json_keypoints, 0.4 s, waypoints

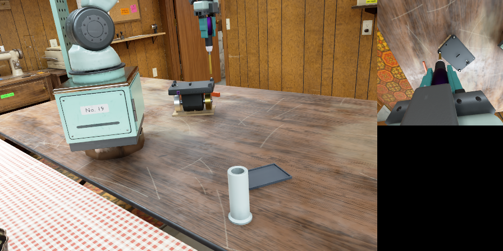R 366 319 302, -1 0 -100, -73 -68 1, 35. Camera 243 -975 408, 0 94 -35, 99 -4 -10
{"arm": {"points": [366.5, 319.6, 421.6, 385.8, 337.8, 301.3, 345.6, 300.2, 301.8]}}

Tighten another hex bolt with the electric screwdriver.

{"arm": {"points": [367.0, 319.7, 412.4, 373.5, 325.9, 292.3, 358.9, 312.2, 292.5]}}
